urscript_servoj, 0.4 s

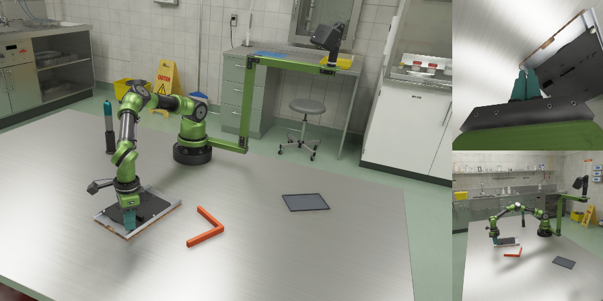R joints 19 66 58 64 -80 90 -131, 548 78 47, 0 0 -100, -68 -74 0, 6. Camera 1200 601 703, -84 -31 -44, -38 92 7
servoj([0.3271, 1.1541, 1.0158, 1.1132, -1.3947, 1.5642, -2.2788])
rq_move(239)

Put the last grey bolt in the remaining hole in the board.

servoj([0.3410, 1.1552, 1.0171, 1.1470, -1.3933, 1.5405, -2.2546])
rq_move(245)
